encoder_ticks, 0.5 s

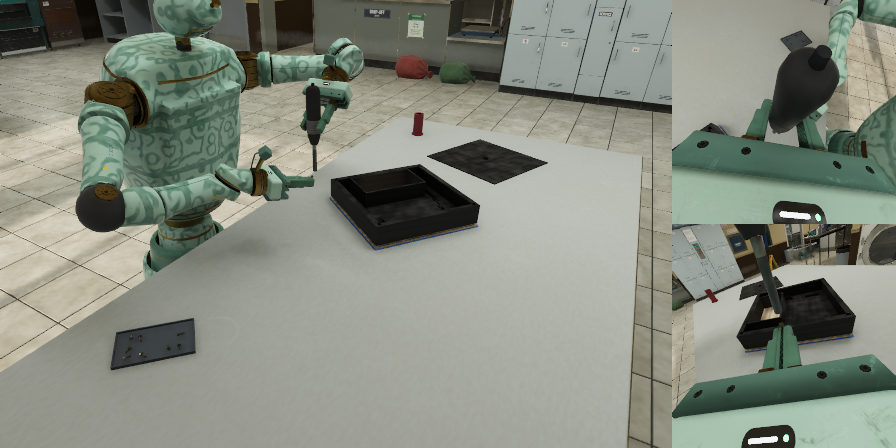R joints 76 47 -93 128 -8 -32 -89, 489 0 906, 56 81 -19, 82 -57 -1, 2. L joints 103 39 -74 106 133 -70 -7, 499 11 1052, 0 -77 -64, -100 0 -1, 35. Torso joints 223. Base. Camera 1086 -910 1407, -43 75 -50, 87 49 0
2913,2578,993,3499,1953,1682,1030,2,3218,2489,1210,3249,3563,1257,1972,35,223,0,0,2048

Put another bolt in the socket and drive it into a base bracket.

2888,2752,995,3598,1954,1754,1059,0,3219,2490,1211,3250,3564,1257,1972,0,223,0,0,2048
